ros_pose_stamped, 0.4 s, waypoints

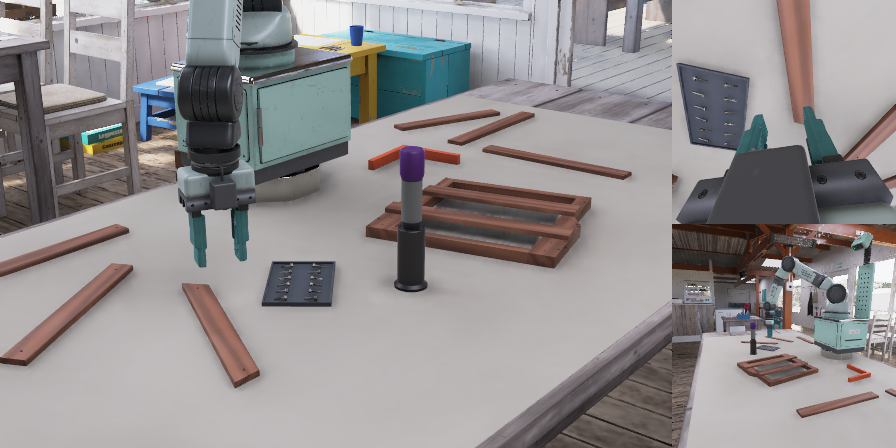R 311 -404 70, 0 1 -100, -46 -89 0, 46. Camera 1287 -1265 583, -62 70 -34, 75 66 -1
pose: {position: {x: 0.3106, y: -0.4043, z: 0.0698}, orientation: {x: -0.971, y: 0.239, z: 0.003, w: 0.003}}
gripper: {position: 0.0459}

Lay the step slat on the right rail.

pose: {position: {x: 0.3041, y: -0.4357, z: 0.0401}, orientation: {x: -0.968, y: 0.251, z: 0.000, w: 0.002}}
